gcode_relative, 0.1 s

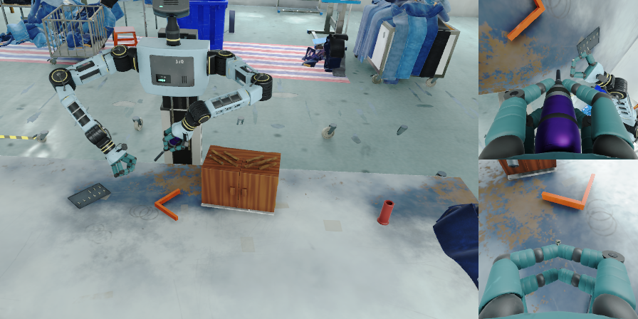R 449 -140 841, 18 64 -75, 95 -32 -4, 0, tips 19 -5 108, 19 5 108, -19 6 108, -19 -6 108. L 451 29 998, -17 -59 -79, 30 -79 53, 9, tips 18 13 130, 19 -13 130, -19 -7 129, -19 6 130. Base. Camera 1777 289 1832, -83 2 -56, -1 100 5

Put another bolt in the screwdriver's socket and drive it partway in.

T1 G91 G1 X-5.3 Y14.6 Z-0.1 A1.7 B-1.1 C0.9 S0.0
T2 G91 G1 X-1.5 Y-4.6 Z-6.7 A-0.1 B0.2 C-0.1 S0.0
